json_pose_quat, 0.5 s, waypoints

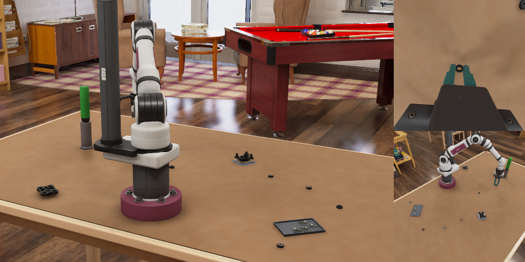R 383 283 48, 0 1 -100, -95 -33 -1, 16. Camera -1351 -843 701, 85 44 -28, 46 -89 1
{"arm": {"position": [0.383, 0.283, 0.048], "rotation": [0.007, -0.814, 0.580, 0.002], "gripper": 0.016}}

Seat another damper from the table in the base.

{"arm": {"position": [0.440, 0.101, 0.096], "rotation": [0.029, -0.764, 0.644, 0.030], "gripper": 0.000}}
